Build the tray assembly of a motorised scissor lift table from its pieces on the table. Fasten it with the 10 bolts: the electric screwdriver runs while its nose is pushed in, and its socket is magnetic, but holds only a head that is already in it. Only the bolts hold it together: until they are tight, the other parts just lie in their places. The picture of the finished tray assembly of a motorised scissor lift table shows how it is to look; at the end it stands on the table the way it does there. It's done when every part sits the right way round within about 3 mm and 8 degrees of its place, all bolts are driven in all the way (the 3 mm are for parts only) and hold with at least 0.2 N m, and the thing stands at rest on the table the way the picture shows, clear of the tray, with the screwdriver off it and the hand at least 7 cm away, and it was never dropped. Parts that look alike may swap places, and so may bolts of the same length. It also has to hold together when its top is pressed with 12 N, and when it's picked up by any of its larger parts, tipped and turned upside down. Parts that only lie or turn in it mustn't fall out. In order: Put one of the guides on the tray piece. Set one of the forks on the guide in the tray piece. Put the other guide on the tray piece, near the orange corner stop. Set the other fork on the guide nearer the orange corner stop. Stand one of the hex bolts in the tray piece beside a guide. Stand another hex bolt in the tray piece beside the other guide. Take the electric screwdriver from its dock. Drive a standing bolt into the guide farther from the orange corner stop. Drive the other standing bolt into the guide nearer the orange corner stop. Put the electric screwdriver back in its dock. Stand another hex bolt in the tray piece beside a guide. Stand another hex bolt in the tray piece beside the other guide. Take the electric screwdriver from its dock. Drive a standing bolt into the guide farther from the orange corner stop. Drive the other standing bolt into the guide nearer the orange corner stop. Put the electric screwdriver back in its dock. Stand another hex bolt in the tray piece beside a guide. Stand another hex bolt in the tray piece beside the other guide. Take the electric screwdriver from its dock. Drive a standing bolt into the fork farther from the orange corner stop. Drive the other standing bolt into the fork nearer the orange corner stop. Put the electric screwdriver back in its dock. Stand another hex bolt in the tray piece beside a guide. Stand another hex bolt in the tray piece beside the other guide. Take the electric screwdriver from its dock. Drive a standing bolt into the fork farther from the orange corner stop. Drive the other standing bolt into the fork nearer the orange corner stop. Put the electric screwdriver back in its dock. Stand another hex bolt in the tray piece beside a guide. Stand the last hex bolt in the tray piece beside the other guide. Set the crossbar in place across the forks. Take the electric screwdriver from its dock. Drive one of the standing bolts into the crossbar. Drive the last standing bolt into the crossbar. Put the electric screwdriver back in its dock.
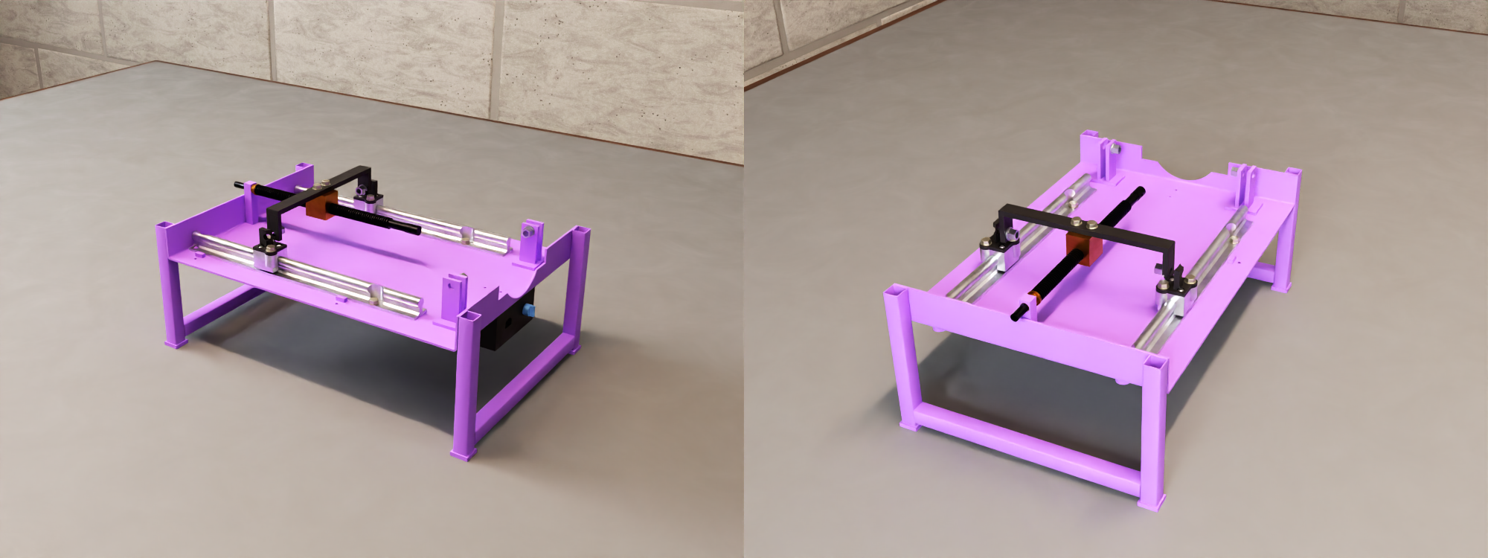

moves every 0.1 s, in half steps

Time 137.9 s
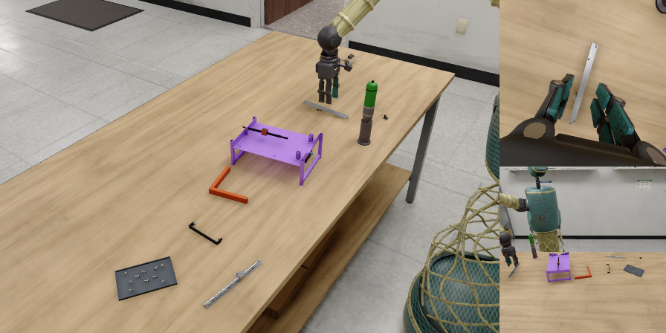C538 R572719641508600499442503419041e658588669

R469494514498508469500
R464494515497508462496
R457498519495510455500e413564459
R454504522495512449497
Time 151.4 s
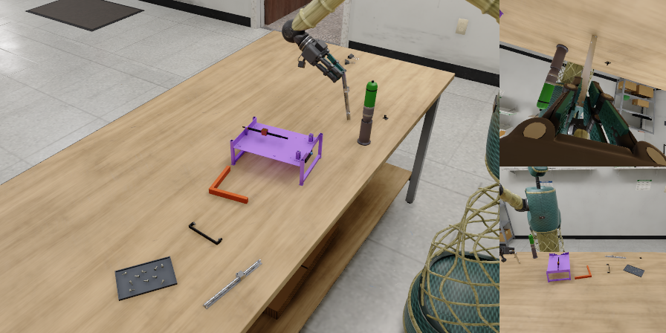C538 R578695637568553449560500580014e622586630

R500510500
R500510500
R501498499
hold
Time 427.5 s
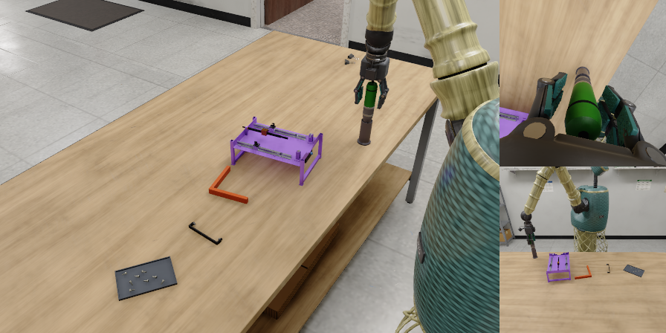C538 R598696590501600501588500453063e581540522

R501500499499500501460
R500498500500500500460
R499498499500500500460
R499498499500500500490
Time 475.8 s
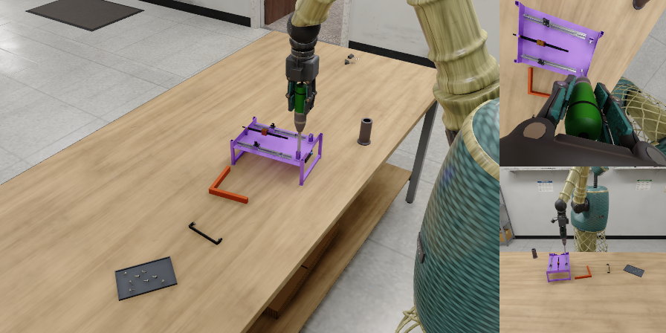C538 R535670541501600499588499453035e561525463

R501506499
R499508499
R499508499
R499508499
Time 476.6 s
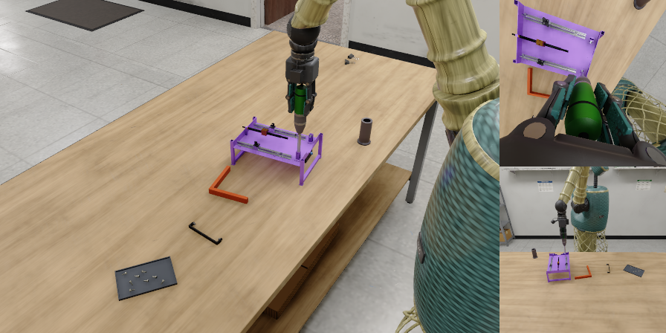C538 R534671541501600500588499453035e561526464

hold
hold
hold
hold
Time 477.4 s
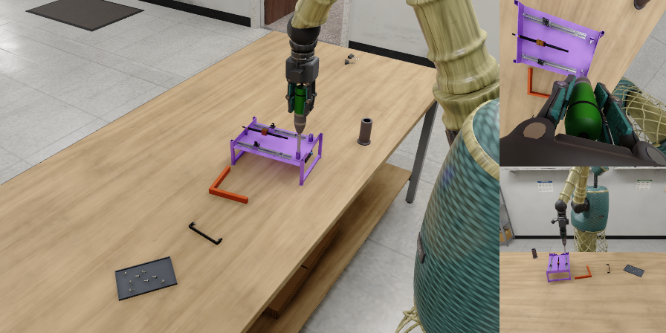C538 R535671541501600500588499453035e561526464

R499496499
R500488500
R500480500
R500468500
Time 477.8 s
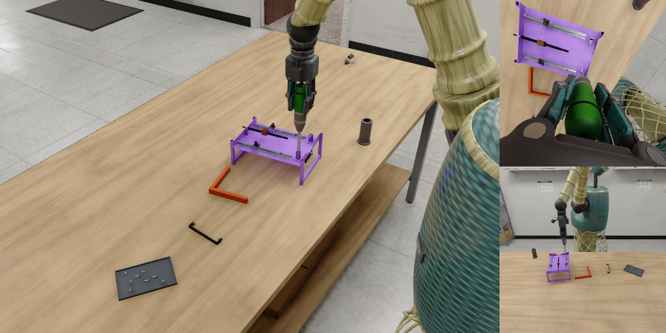C538 R534669541501600499588499453035e562525462

R499462499
R490462501
R482464504
R473474507
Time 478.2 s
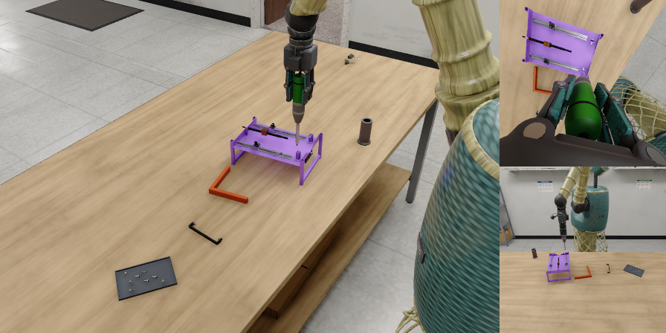C538 R532661542501600499588499453035e563524458

R470488506
R469502508
R469514508
R472526508
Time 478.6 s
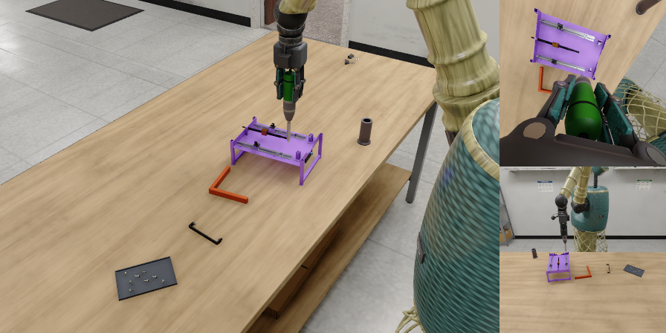C538 R525662544501600499588499453035e559526459

R477534505
R483534502
R492532500
R499526499
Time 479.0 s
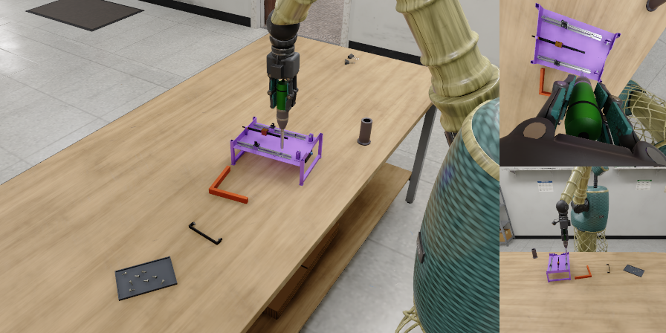C538 R522670545501600499588499453035e554530464

R500520497
R500512497
R499508499
hold
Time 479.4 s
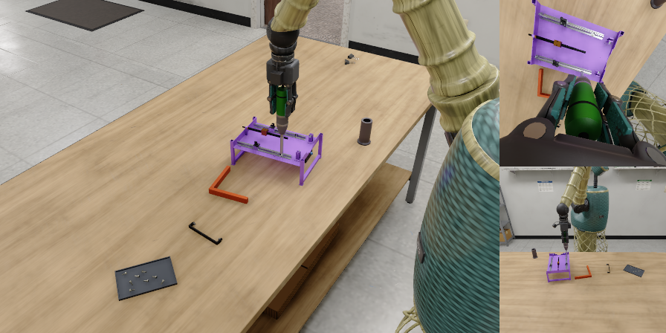C538 R521674545501600499588499453035e552531467

hold
hold
R501496499
hold
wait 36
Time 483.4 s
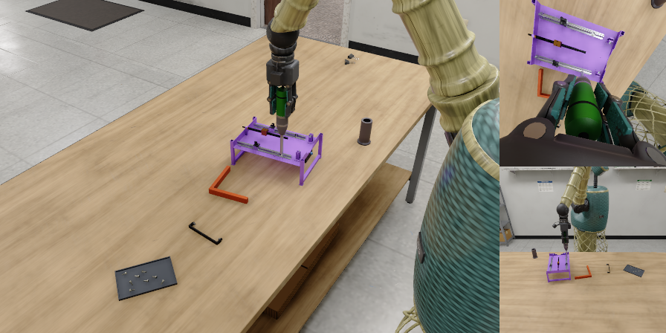C538 R521675545501600499588499453035e552531467

R499496501
R497496503
hold
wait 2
R499496499
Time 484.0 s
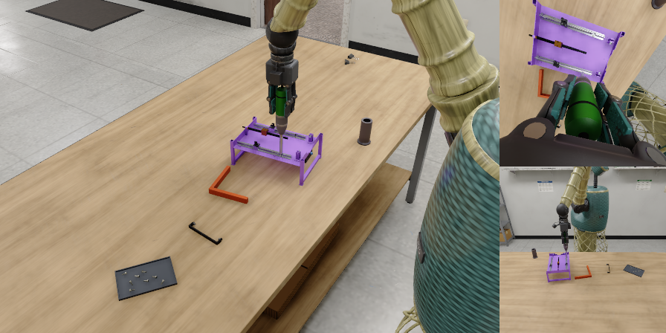C538 R521675545501600499588499453035e552531467

hold
hold
hold
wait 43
R500500500
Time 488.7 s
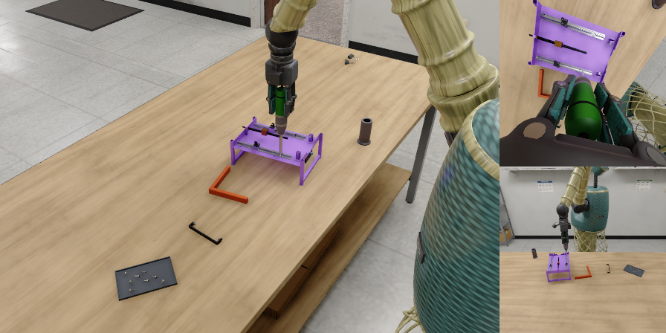C538 R521675545501600499588499453035e552531467

R500504500
R500506500
R501506499
R501496499
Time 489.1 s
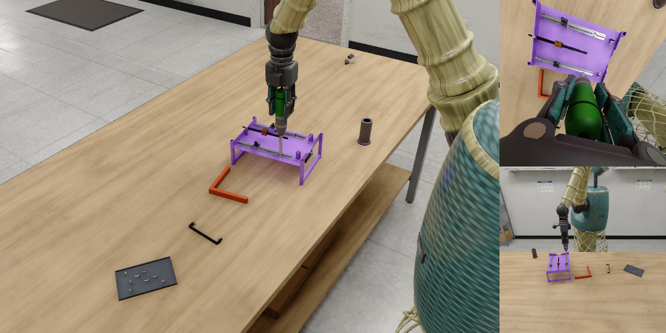C538 R521676545501600500588499453035e551532468

hold
hold
hold
hold
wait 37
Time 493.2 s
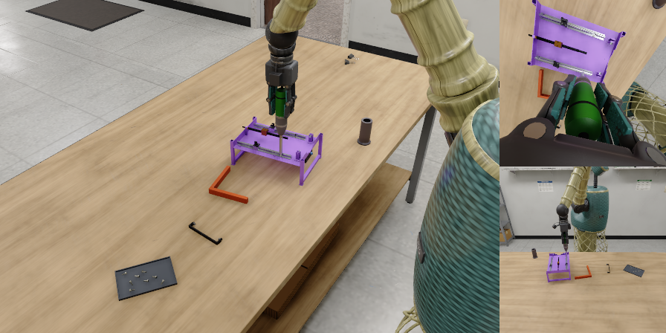C538 R521675545501600499588499453035e552532468

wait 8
R501496499
R501498499
R501502499
R501504499
R500496500
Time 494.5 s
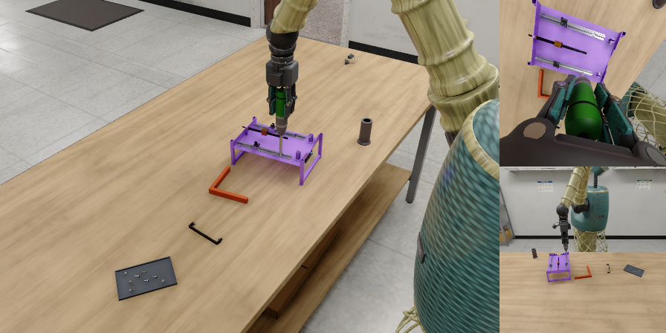C538 R521676545501600500588499453035e552531468

hold
hold
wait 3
R500496497
hold
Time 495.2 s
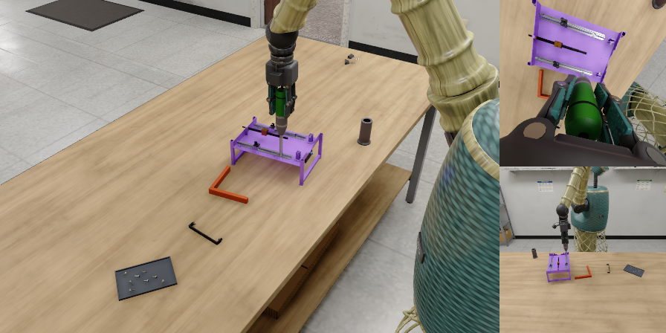C538 R521675545501600499588499453035e552531468

hold
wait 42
R501494499
R503494497
R503498497
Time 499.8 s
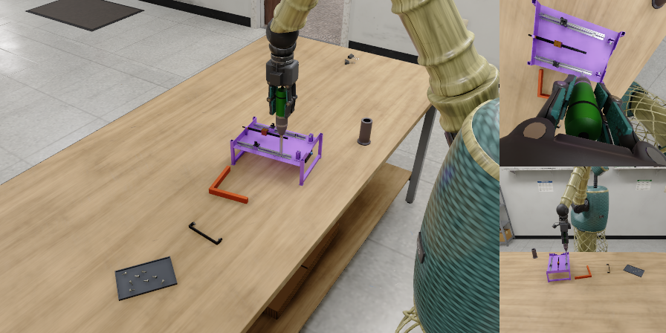C538 R521675545501600499588499453035e552531468

R501502499
R500506500
R500506500
R501504499
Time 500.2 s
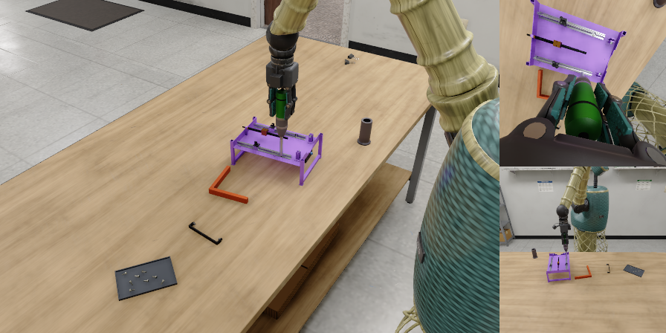C538 R521677545501600499588499453035e551532469

R501496499
hold
hold
hold
hold
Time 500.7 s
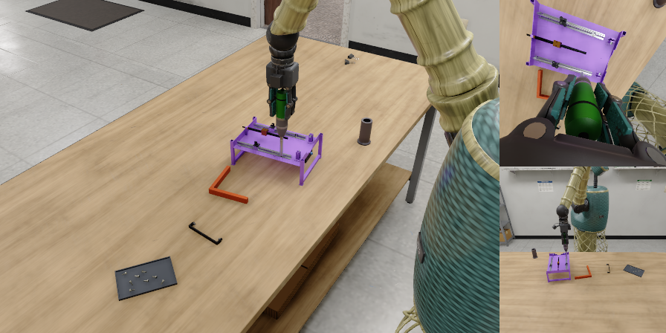C538 R521677545501600499588499453035e551532469

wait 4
R499498499
R499500499
R499504499
R499506499
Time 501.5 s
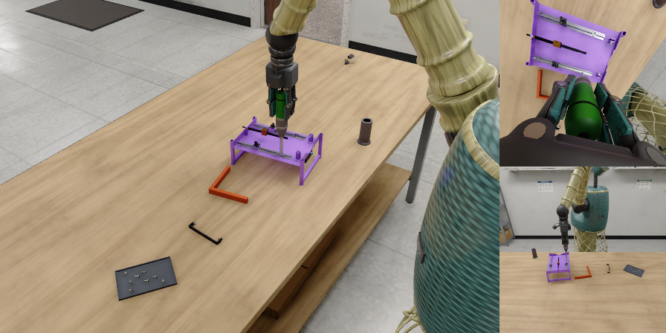C538 R521677545501600500588499453035e551532469

hold
hold
hold
R500504500
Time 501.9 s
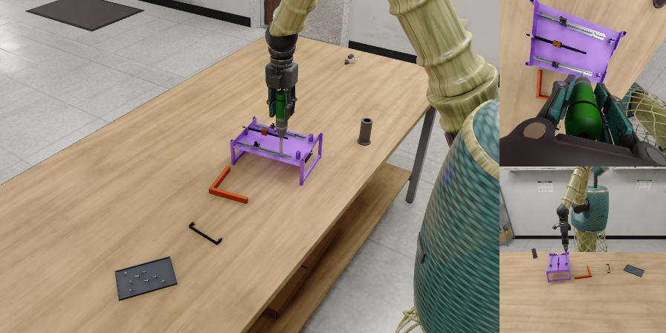C538 R521677545501600500588499453035e550532469

R500506500
hold
hold
hold
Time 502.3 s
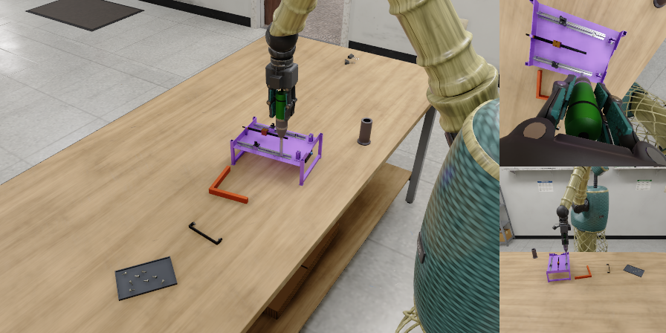C538 R521678545501600499588499453035e550532469

hold
R499506499
hold
hold
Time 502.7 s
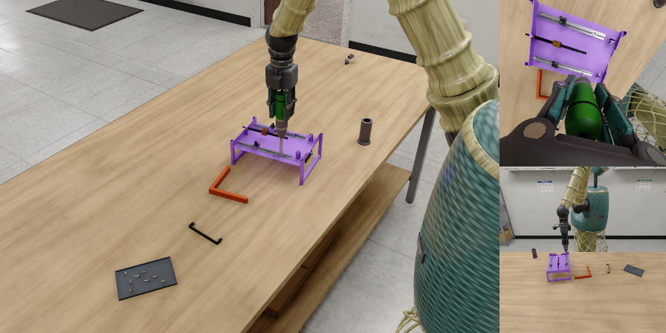C538 R521678545502600500588498453035e550533469

hold
hold
hold
R500506500
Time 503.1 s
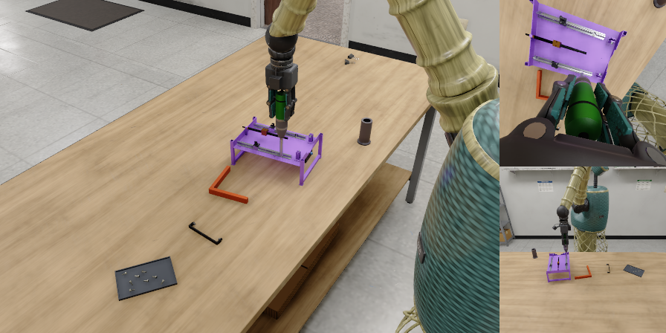C538 R521678545502600500588498453035e550533469

hold
hold
hold
hold
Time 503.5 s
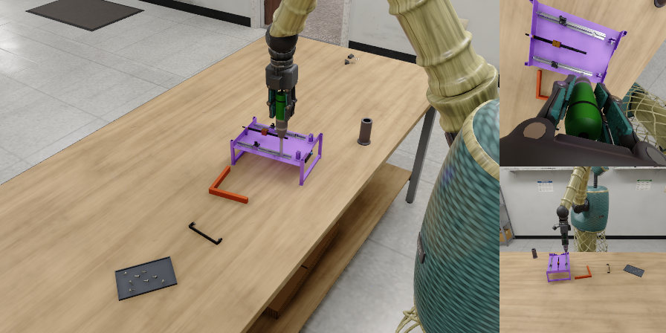C538 R521678545501600499588499453035e550533470

hold
hold
R499506499
hold
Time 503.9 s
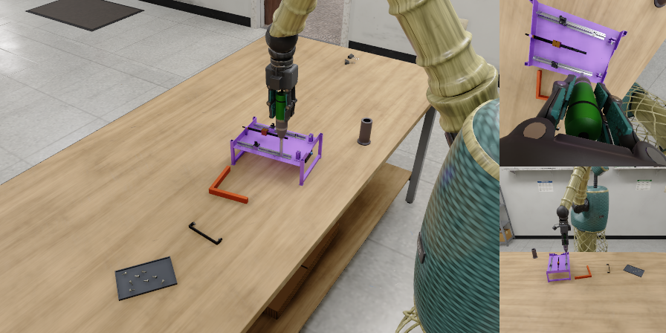C538 R521678545501600499588499453035e550533470

hold
hold
hold
hold
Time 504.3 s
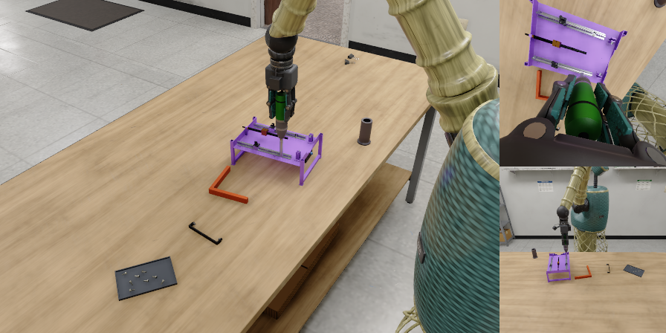C538 R521678545502600500588498453035e550533469

R500506500
hold
hold
hold
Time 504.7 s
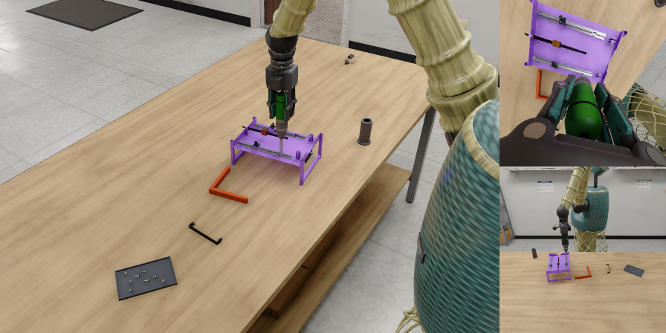C538 R521679545501600499588499453035e550533470

hold
hold
R499506499
hold
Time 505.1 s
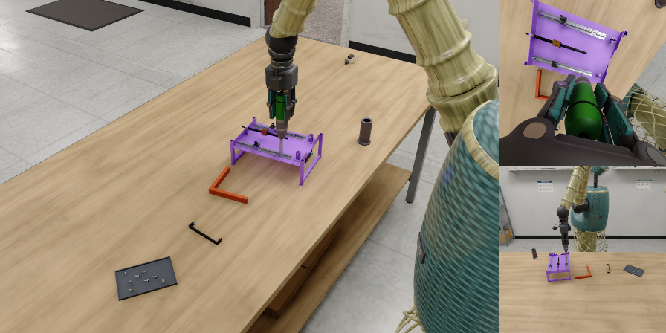C538 R521679545501600500588499453035e550533470

hold
hold
hold
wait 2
R500506500
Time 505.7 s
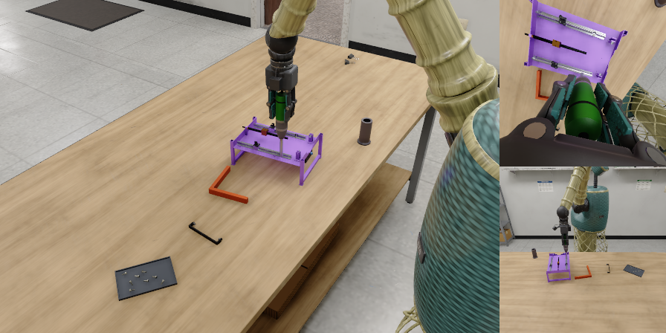C538 R521679545501600500588498453035e550533470

hold
hold
R499506499
hold
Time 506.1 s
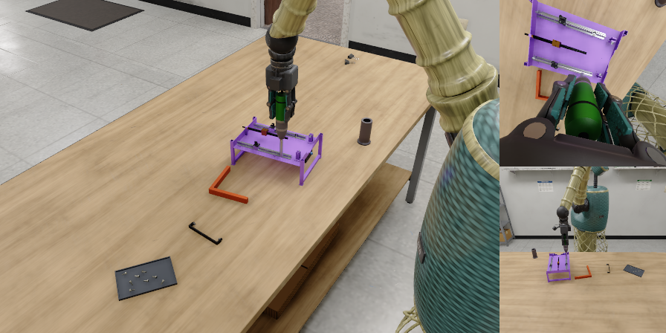C538 R521679545501600500588499453035e550533470

hold
hold
hold
Re522492529
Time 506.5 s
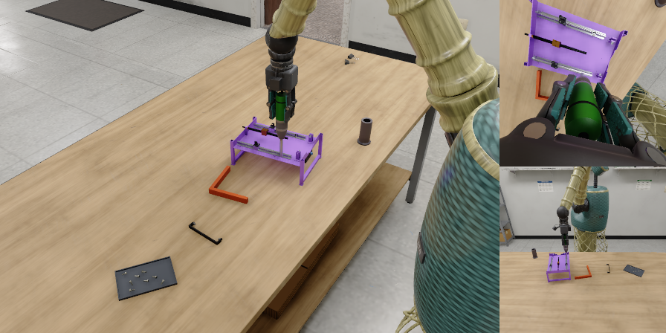C538 R521679545502600500588498453035e550533470

hold
hold
hold
hold
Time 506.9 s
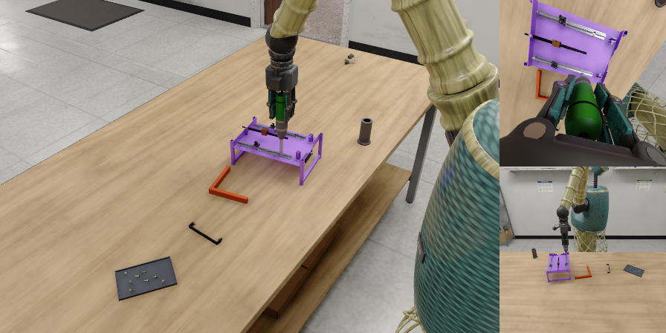C538 R521679545501600499588498453035e553532473

hold
hold
hold
hold
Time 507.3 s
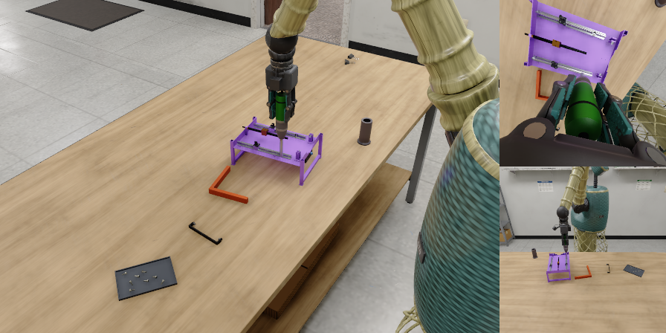C538 R521679545501600499588499453035e552532472

hold
hold
hold
hold
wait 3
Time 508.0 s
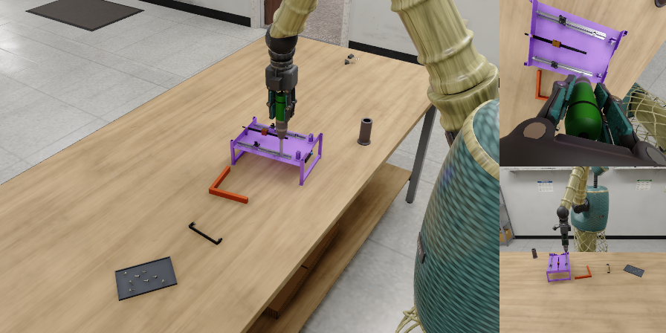C538 R521679545501600500588498453035e552532472

hold
hold
hold
hold
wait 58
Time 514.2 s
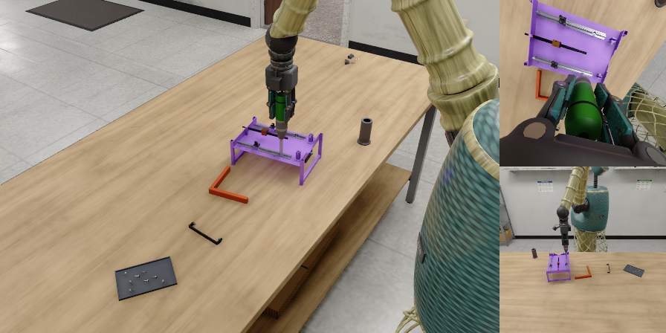C538 R521679545501600500588498453035e552532472

hold
hold
hold
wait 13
R499502499
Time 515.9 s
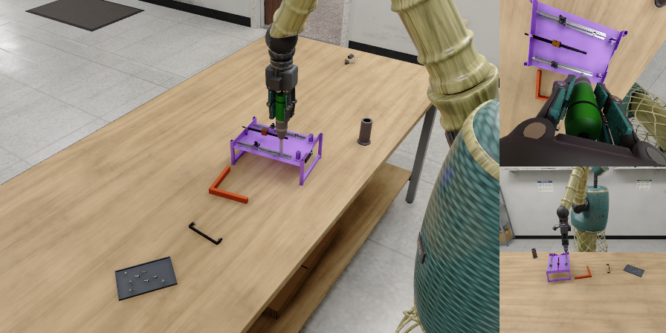C538 R521679545501600500588498453035e552532472

R499500499
R500496497
R501490499
R501482499
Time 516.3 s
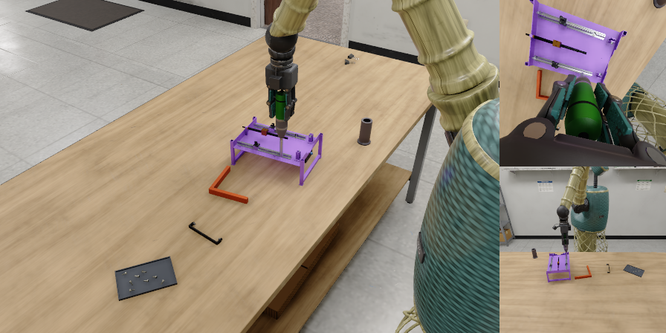C538 R521678545501600500588499453035e553531471

R501468499
R500456497
R504452499
R508450506
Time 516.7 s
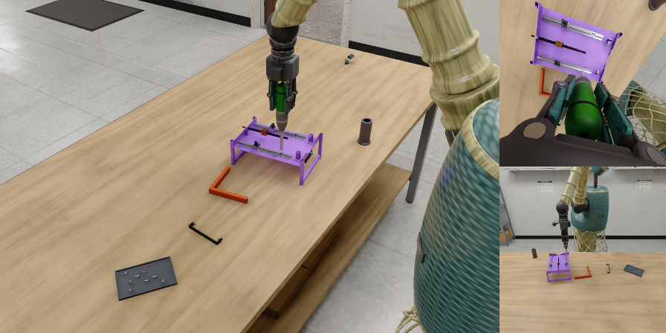C538 R521670545501600499588499453035e557528467

R517448514
R525446520
R533446529
R542452538
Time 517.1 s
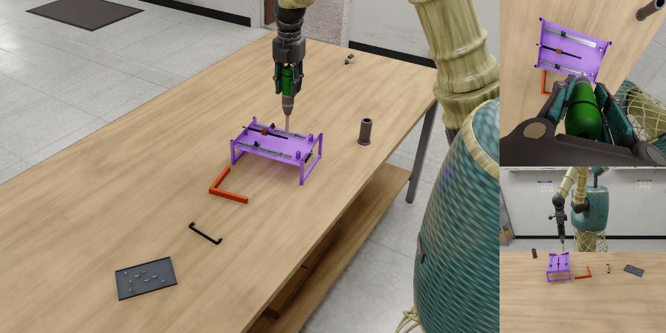C538 R527658550501600499588499453035e563525465

R553460546
R565466556
R567472561
R568478562e519498531
